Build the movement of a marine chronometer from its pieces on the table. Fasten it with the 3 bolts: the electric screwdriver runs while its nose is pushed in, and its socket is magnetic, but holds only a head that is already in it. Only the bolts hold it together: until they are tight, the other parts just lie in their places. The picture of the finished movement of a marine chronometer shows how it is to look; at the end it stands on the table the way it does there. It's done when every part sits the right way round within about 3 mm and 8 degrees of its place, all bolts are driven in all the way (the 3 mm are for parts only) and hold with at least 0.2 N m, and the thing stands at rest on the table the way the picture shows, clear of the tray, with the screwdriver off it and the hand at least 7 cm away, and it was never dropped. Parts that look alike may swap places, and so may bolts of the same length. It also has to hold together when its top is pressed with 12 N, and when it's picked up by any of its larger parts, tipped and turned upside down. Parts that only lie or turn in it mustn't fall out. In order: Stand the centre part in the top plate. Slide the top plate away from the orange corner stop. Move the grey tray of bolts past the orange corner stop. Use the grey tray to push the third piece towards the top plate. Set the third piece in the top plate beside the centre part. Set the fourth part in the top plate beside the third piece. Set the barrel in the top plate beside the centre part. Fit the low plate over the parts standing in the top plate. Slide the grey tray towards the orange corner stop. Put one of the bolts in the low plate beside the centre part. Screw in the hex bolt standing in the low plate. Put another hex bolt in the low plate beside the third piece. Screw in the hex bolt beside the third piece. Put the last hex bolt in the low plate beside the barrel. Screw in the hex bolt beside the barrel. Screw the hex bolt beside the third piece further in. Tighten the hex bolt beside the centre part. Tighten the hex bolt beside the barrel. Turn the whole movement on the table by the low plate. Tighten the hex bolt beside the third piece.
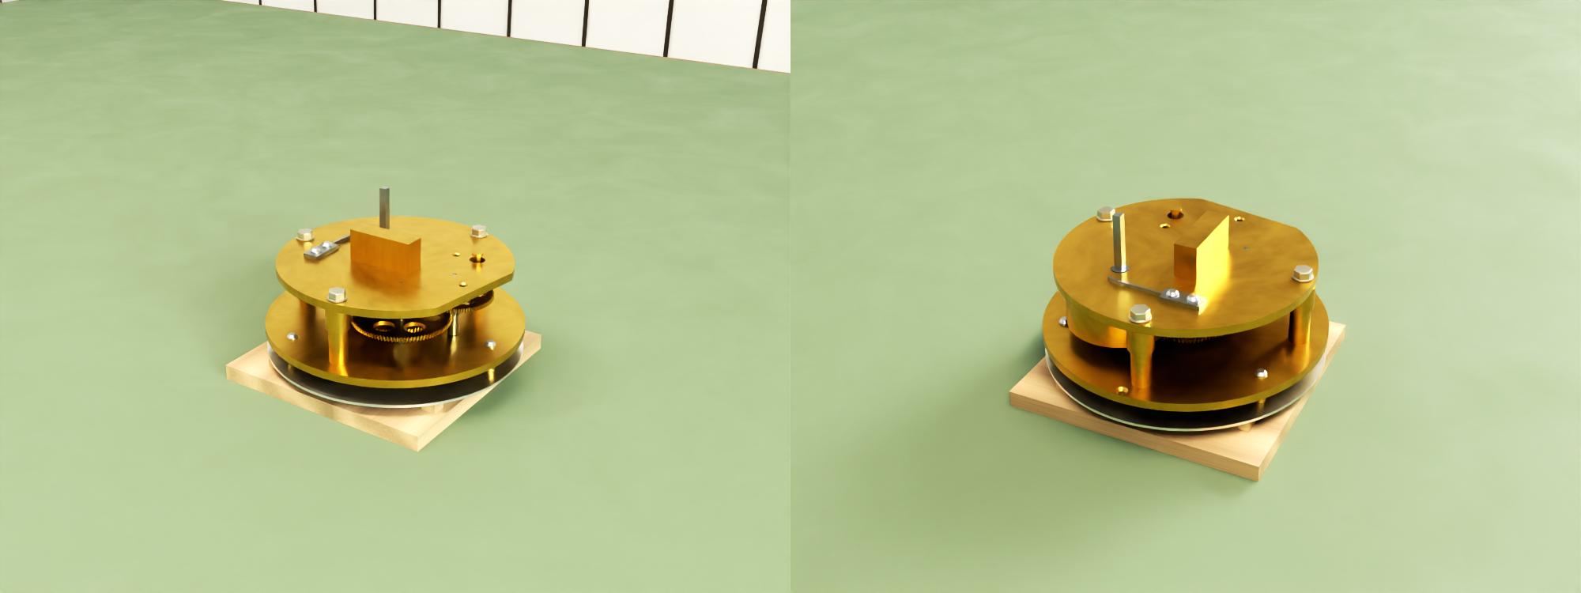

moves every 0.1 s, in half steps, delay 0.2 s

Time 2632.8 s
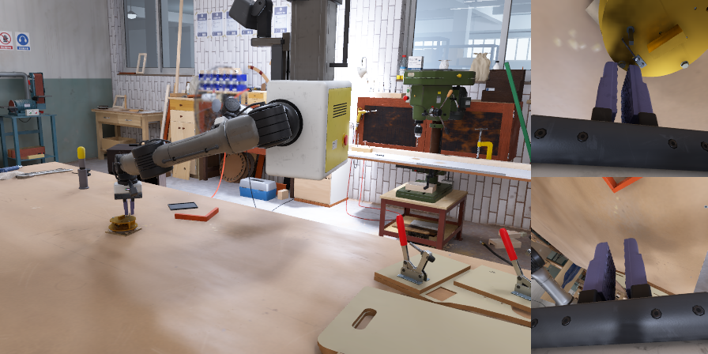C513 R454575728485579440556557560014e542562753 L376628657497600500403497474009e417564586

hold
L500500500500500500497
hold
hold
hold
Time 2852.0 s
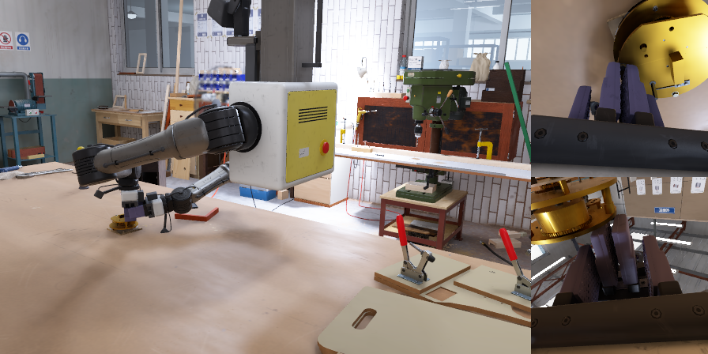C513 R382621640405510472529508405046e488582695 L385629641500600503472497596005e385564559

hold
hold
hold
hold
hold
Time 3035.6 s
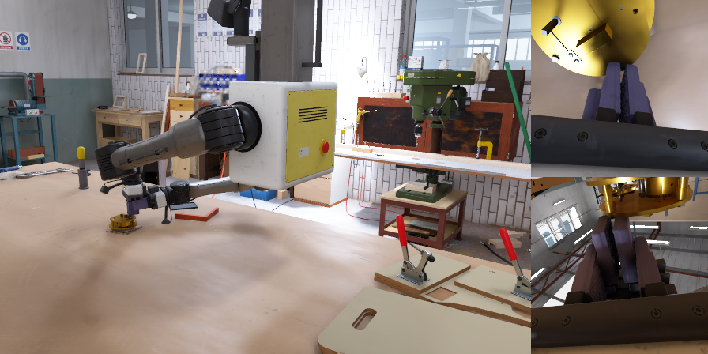C513 R379621660411510455546508411031e500598690 L382629661499600503455497589004e392565579

hold
hold
hold
hold
hold
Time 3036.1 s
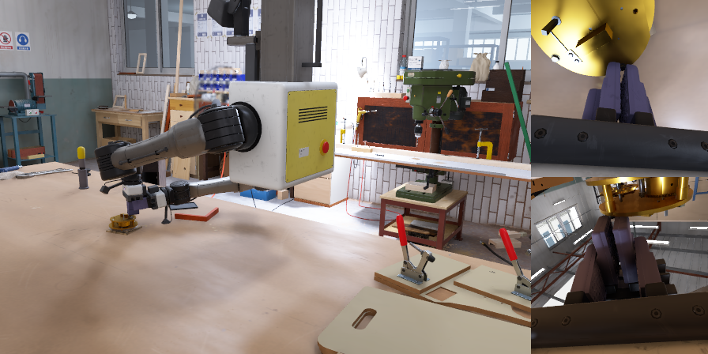C513 R379621660411510455546508411031e500598690 L382629661499600503455497589004e392565579

hold
hold
hold
hold
hold
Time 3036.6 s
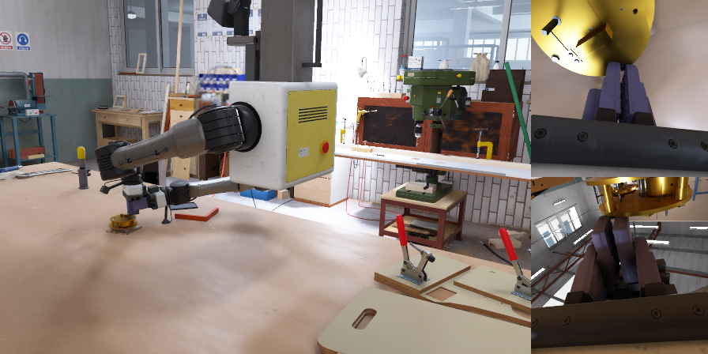C513 R379621660411510455546508411031e500598690 L382629661499600503455497589004e392565579

hold
hold
hold
hold
hold
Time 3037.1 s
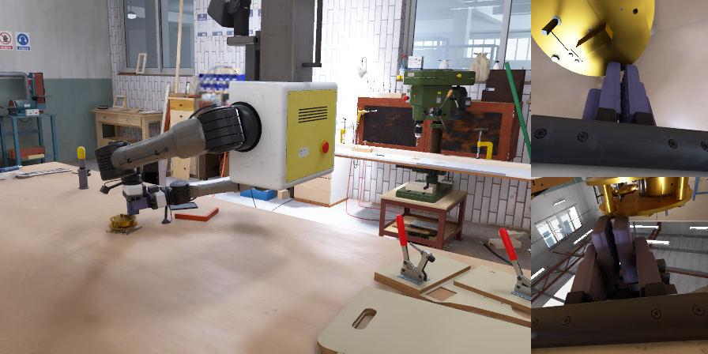C513 R379621660411510455546508411031e500598690 L382629661499600503455497589004e392565579

hold
hold
hold
hold
hold
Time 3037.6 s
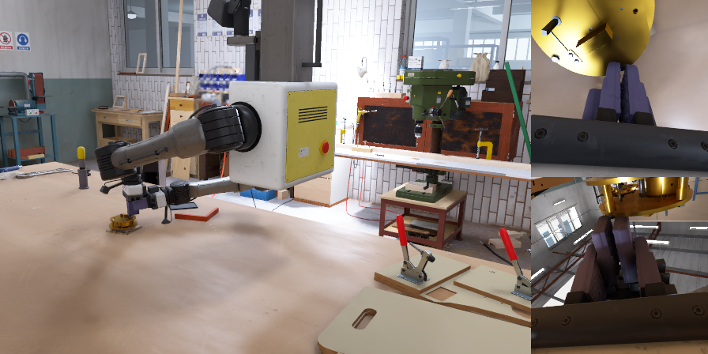C513 R379621660411511455546508411031e500598690 L382629661499600503455497589004e392565579

hold
hold
hold
hold
hold
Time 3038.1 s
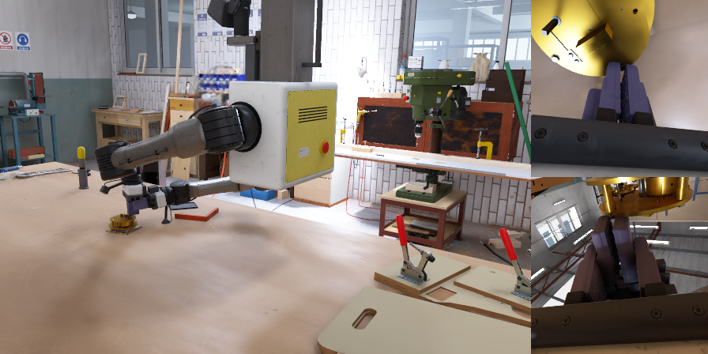C513 R379621660411511455546508411031e500598690 L382629661499600503455497589004e392565579

hold
hold
hold
hold
hold
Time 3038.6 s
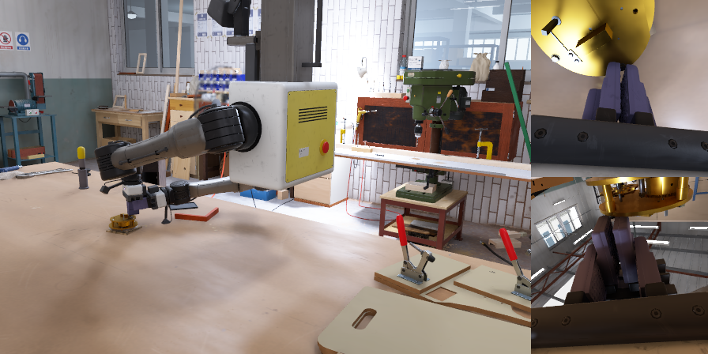C513 R379621660411511455546508411031e500598690 L382629661499600503455497589004e392565579

hold
hold
hold
hold
hold
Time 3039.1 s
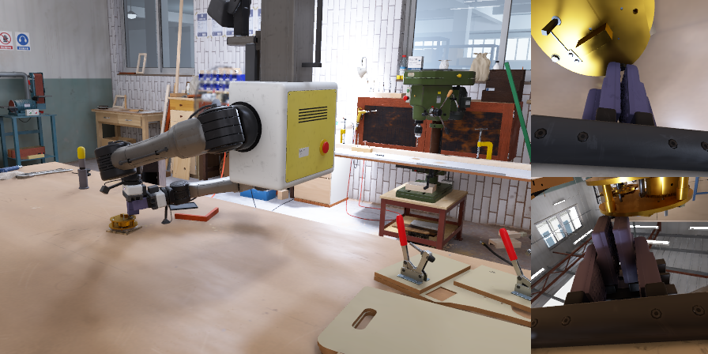C513 R379621660411511455546508411031e500598690 L382629661499600503455497589004e392565579

hold
hold
hold
hold
hold
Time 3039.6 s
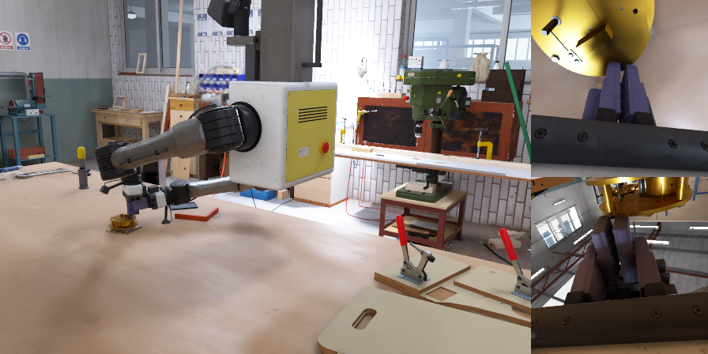C513 R379621660411511455546508411031e500598690 L382629661499600503455497589004e392565579

hold
hold
hold
hold
hold
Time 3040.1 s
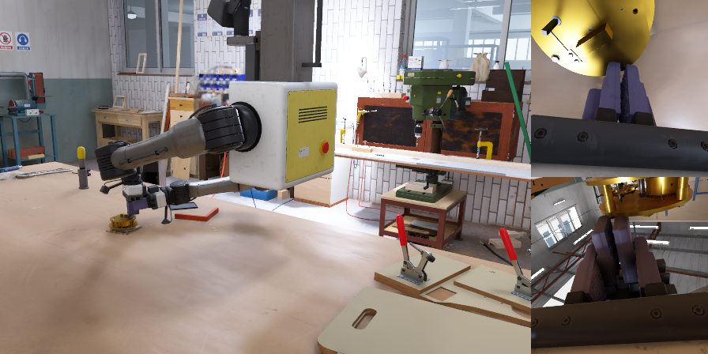C513 R379621660411511455546508411031e500598690 L382629661499600503455497589004e392565579

hold
hold
hold
hold
hold
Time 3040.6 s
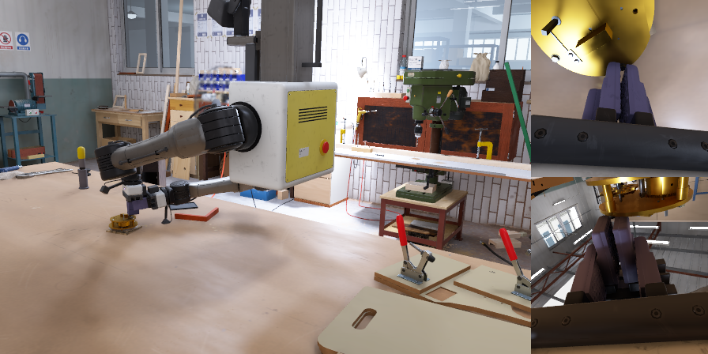C513 R379621660411511455546508411031e500598690 L382629661499600503455497589004e392565579

hold
hold
hold
hold
hold
